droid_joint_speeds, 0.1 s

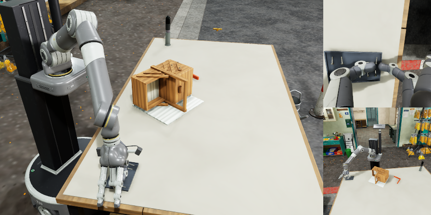R joints 17 51 -20 81 13 46 14, 674 -348 23, 19 -10 -98, 29 -94 15, 6, tips 0 -16 158, 30 125 157, 0 13 160, -30 124 157. Torso joints 668. Base. Camera 1168 -934 855, -40 73 -55, 88 48 0

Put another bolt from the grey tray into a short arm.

[-0.14, 0.10, -0.15, -0.12, -0.15, 0.15, 0.12, 0.96, 0.000, 0.000, 0.000, 0.000, 0.000, 0.000, 0.000, 0.000, 0.000, 0.000, 0.000, 0.000, 0.000, 0.000, 0.000, 0.00]
